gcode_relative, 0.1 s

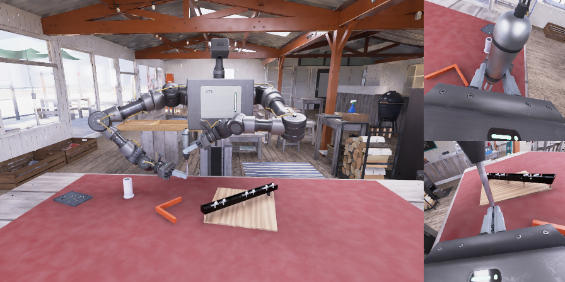R 282 -200 87, 33 91 -23, 94 -34 0, 2. L 286 -191 221, -7 -87 -49, -100 8 0, 35. Base. Camera 1359 -188 527, -96 11 -24, 11 99 0

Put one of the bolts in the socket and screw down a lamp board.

T1 G91 G1 X0.1 Y-0.2 Z0.9 A0.0 B0.0 C0.0 S5.2
T2 G91 G1 X0.0 Y0.0 Z0.0 A0.0 B0.0 C0.0 S0.5
